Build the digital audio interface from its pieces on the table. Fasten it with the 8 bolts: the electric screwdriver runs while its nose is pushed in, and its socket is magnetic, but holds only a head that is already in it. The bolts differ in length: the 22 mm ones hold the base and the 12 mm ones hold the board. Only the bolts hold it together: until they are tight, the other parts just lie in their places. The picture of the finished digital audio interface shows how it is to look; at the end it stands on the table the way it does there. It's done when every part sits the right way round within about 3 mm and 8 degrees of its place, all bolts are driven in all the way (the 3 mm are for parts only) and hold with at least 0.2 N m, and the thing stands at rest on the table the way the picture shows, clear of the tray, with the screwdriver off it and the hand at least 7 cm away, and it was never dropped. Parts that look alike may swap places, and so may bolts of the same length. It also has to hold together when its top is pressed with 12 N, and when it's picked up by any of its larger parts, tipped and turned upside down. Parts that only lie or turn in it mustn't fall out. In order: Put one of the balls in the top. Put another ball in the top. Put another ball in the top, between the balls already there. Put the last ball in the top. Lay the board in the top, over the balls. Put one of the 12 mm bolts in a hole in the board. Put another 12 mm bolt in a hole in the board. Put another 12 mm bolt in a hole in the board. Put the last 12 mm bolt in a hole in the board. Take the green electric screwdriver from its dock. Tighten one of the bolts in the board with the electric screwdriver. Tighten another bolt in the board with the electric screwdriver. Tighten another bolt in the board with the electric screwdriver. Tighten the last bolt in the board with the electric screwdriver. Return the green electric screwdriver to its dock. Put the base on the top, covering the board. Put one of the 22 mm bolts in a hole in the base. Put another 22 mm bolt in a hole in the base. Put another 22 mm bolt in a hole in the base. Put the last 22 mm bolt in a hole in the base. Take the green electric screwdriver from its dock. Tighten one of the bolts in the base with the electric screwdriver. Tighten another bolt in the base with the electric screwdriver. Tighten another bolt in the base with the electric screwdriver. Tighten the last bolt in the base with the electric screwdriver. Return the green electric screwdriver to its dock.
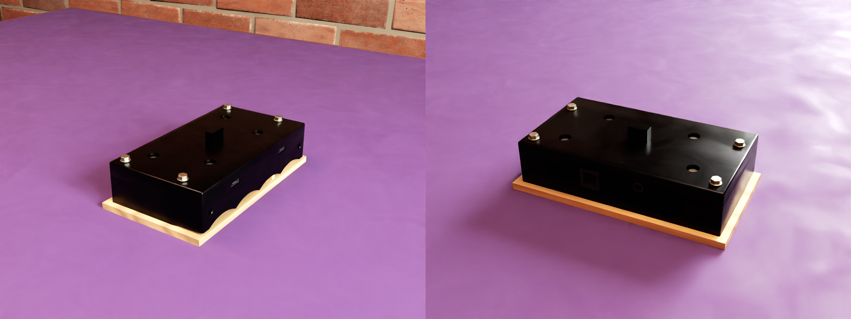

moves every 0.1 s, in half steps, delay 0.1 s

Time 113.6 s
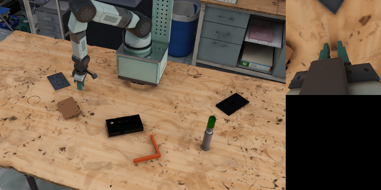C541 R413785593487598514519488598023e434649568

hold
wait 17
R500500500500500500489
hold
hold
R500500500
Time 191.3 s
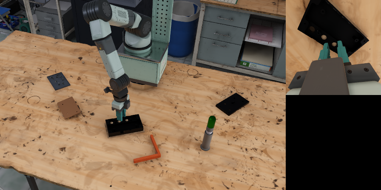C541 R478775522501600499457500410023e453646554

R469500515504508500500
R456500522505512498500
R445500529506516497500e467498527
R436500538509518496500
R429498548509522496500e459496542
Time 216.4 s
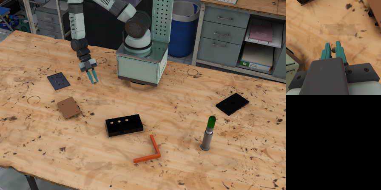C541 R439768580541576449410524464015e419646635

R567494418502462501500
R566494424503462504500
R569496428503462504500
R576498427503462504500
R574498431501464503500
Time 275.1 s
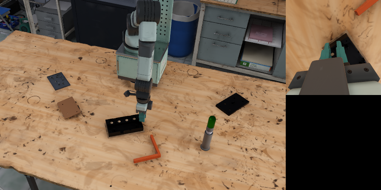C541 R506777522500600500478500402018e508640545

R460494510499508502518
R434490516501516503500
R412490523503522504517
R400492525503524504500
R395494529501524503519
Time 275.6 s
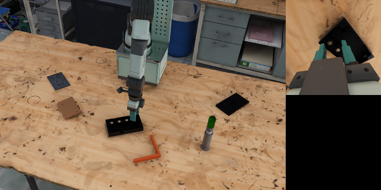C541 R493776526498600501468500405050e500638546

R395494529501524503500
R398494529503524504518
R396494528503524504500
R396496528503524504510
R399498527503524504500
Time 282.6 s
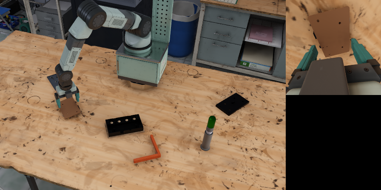C541 R404779550493599512413500450093e446650555

R496524498501500498500
R493514496502500496500
R495508497505500491500
R498506499508500486500
R500506500508500486500
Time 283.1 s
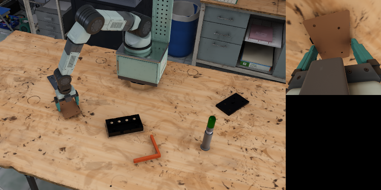C541 R403784550496599514413504450093e444655554

R500506500506500489500
R500504500504500493500
hold
R500500500
R500500500500500500487
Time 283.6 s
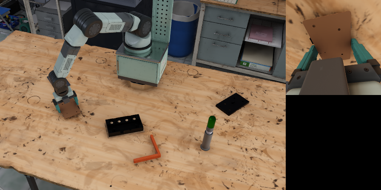C541 R403785550505598519414514451093e442659554

hold
hold
hold
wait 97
R500496500
R500484500
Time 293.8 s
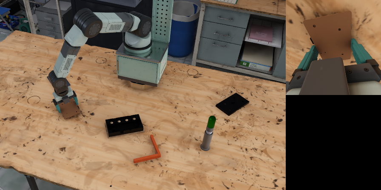C541 R403785550505598519414514451090e442659554

R509470496500504500500
R531456485499518502500e537464491
R555450471500534504500
R578456458501546503500
R591464454499552502500
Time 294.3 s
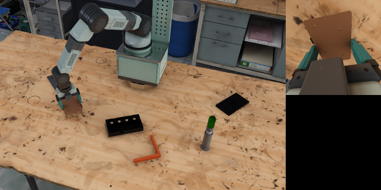C541 R409777547505598518408512462090e449652552

R595468451498554504500
R592470452500554504500
R593474450501556503500
R589478453501556503500
R591484454501556503500e578488483
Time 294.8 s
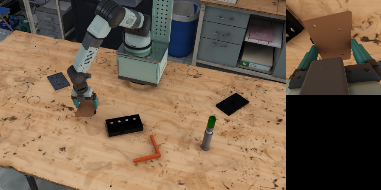C541 R436768533510599513402508516090e468643548

R591490454503556504500
R594496453503556504500
R597498451503558504500
R597502451503558504500
R595506451503556504500
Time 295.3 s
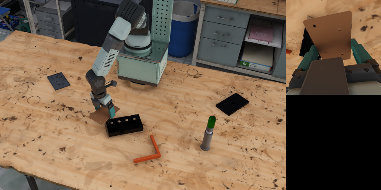C541 R461766520512599509422504563090e489641544

R597512452502556501500
R590516456502554501500e573522492
R584518459504552502500
R573518462504544502500
R551514473502532501500
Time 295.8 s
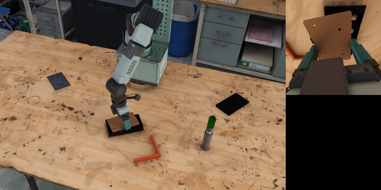C541 R485770509513599505462500592090e509646542

R532508483500520500500
R514504492
hold
hold
hold
hold
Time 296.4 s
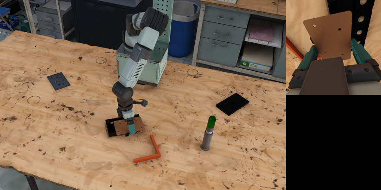C541 R490772505514599504473500596090e514649541

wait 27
R499500502
R496500507
R491502516
R483504532
R472506546
R472508546
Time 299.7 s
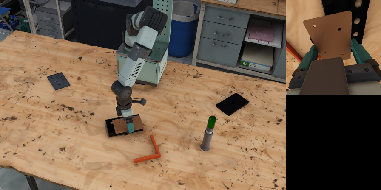C541 R488772509514599504473500596090e512648542

R478510540
R487512525
R493514512500500500500
R496510503
hold
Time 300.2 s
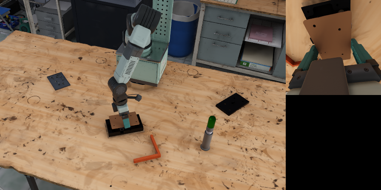C541 R484775518514599504473500596090e507646541

R500500500
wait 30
R503500499
hold
hold
hold
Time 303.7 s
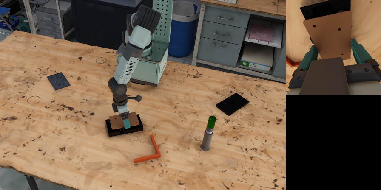C541 R484776518514599504473500596090e506647541

hold
hold
hold
hold
hold
hold
hold
hold
hold
hold
hold
hold
hold
hold
hold
hold
hold
hold
R499500502
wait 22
R500504500
R500510500
R500512500
R500512500
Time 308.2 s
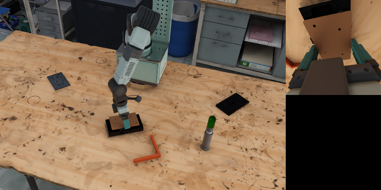C541 R484777518514599504473500596090e506647541

R500512500
R500512500
R500510500498500499500
R498506499
hold
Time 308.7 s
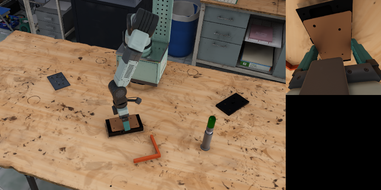C541 R484780518514599503473501596090e505649539

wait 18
R500502500500500500514
hold
hold
R500502500
hold
hold
hold
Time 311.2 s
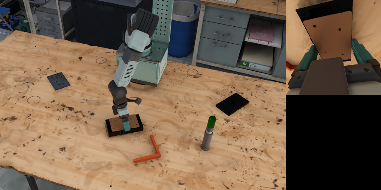C541 R484780518514599504473500596094e505650539

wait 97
R500498500
R500486500
R494474506e508480511
R478468520499506502500
R457468538499510502500
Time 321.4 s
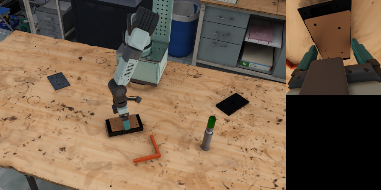C541 R483777518514599503473501596094e505647540

R439472553499514502500
R427478563501518503500
R423482565501520503500
R422482567501518503500
R423484570501518503500e445482518
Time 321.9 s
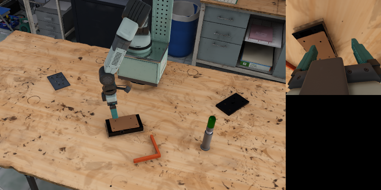C541 R467771532512599501487501599094e494639545

R423486570500518504500
R422486567500520504500
R422488567501520503500
R422490569501518503500
R419488570501518503500e445500518
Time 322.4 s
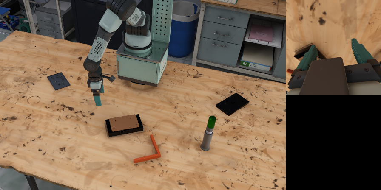C541 R447767550510600499504501600094e478635551

R422488569501518503500
R425490571503518504500
R423492570503520504500
R422492567501520503500
R425494566501518503500
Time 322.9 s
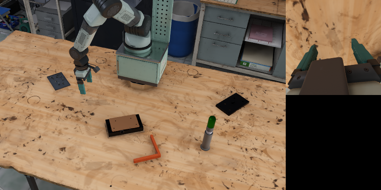C541 R426764569507600498521500598094e463636557

R422496567503518504500
R422496567503518504500e447522517
R422498569501518503500
R422496567501520503500
R423496565503520504500
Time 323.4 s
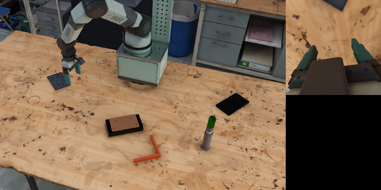C541 R405763586504600498537500593094e448640563

R425496566503518504500
R426498569503518504500e449532527
R430502562501518503500
R436502554501516503500
R454502543501510503500
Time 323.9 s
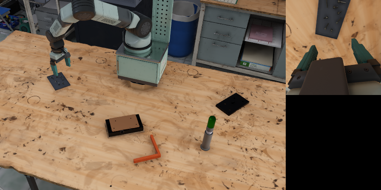C541 R386762604502600500553500585094e434648570

R472500526501506503500
R487500511
hold
R500500500
hold
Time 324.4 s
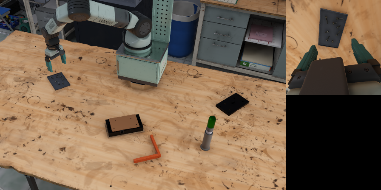C541 R379762610500600500557500582094e429651574

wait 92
R500500500500500500494
R498502499500494500500
R496506498500486500475
R496510495500468500500
R495514493500450500474e493504505
R492516493500438500500
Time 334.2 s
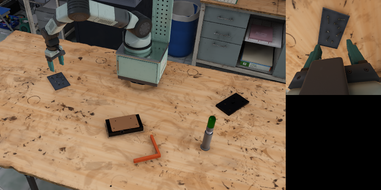C541 R378763610500600500547500588069e428651575

R492520493500434500471
R490520493500432500500
R491520491500430500482
R491520491500432500500
R492522489500432500500e488506514
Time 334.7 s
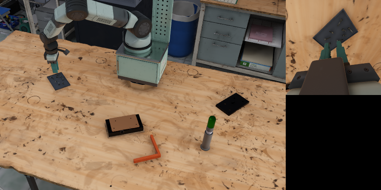C541 R376768608500600500488500599016e425652579

R492522489500430500500
R491522491500430500500
R490522493500432500500
R493522492500430500500e486508517
R493520492499434502500
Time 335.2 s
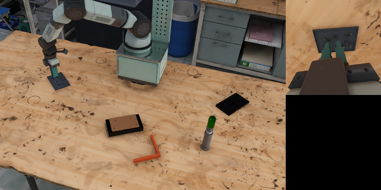C541 R374774605500600501431500573016e422653583

R493520492499436502500
R492516493500450500500
R494512494500466500500
R496506498500484500500
R500502500
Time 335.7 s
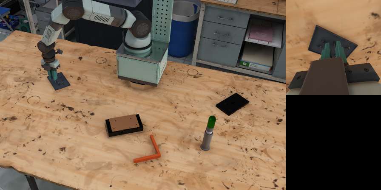C541 R372779603500600500405500531016e419655588

hold
hold
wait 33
R502504505
R504506514
R507512524500502500500
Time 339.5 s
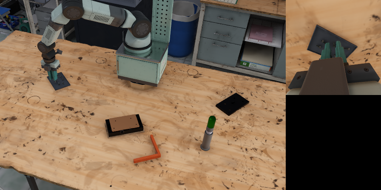C541 R372779603500600500404500529016e419655588

R511518534500504500500
R511526534498504499500e487514520
R506530522498504499500
R501526510500502500500
R500518500
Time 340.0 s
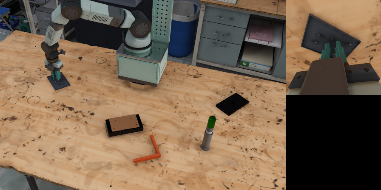C541 R374785611500600500405500532016e416658593

R501510498
R500506500
hold
hold
R500500500500500500484
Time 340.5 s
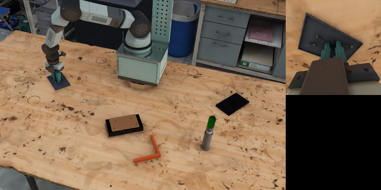C541 R374788611500600500405500532016e415660593

hold
hold
hold
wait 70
R500498500
R501488498
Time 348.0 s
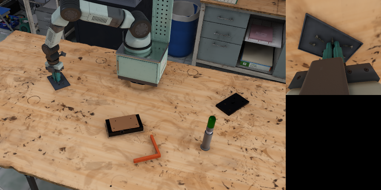C541 R374788611500600500405500532008e415660593

R506476494503502499500
R523468474509508496500
R544470453516516491500
R559474439523522487500
R567478432526524487500
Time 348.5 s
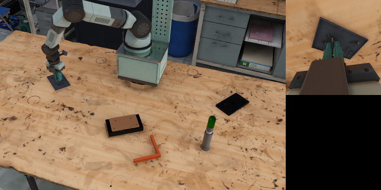C541 R380781604504600508408501539008e420657584

R570482429526524485500
R570486429525526484500
R570486431523526483500e565530415
R572484430523524483500
R574484427522524480500
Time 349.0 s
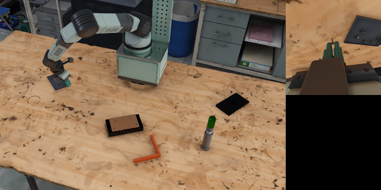C541 R399777585522594527420502560008e438661556

R574486427520526479500
R574490422519526478500
R574492422520524477500e531532469
R575490420518524476500
R576488423516526475500
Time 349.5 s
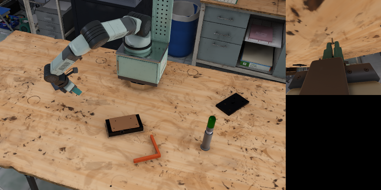C541 R419773565546581536436502576008e450668544

R575488425513526475500e513528484
R578490419514526474500
R575490420513526473500
R574490419511526472500
R572492418508526473500
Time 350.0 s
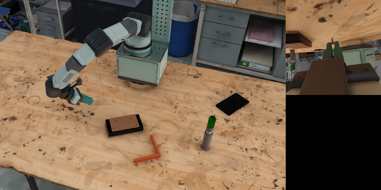C541 R439770544571563532456504590008e454675540

R570494417508526473500e501532494
R573492417506526472500
R573494417505526471500e490526501
R573496417505526471500e479524509
R570500417504526472500e473526512
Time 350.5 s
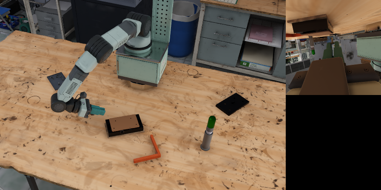C541 R458768523590540519478505597008e454683538

R563502427502524476500
R549504440500520479500
R530512462499514486500
R513518480
R504514493
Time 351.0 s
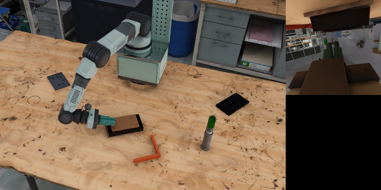C541 R471770508597523504494506600008e451691539

R499506497
hold
hold
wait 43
R500502500
R503508499
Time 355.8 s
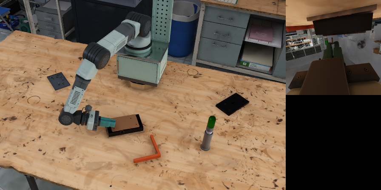C541 R472771507597523504495506600007e451693540

R503512499
hold
hold
hold
hold
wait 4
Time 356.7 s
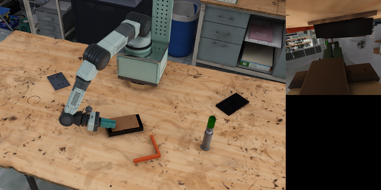C541 R472773507597523504495506600007e451694540

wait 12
R500502500
R500506500
R500510500
R500510500
hold
hold
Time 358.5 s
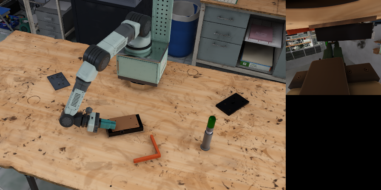C541 R472774507597523504495506600007e450696540

hold
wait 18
R500500500503500499500
R500500500505500498500
R501504498504500497500
R499504497
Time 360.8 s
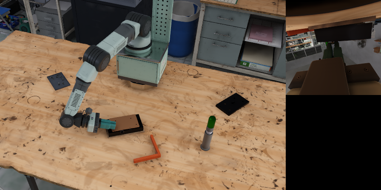C541 R472774507597522504495504600007e450697540

hold
hold
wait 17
R500502500499500502514
R500502500499500502506
hold
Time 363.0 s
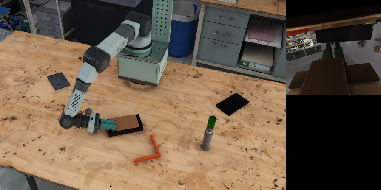C541 R472775507597522505494504600018e450698540

hold
hold
hold
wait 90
R498496499
R492484498
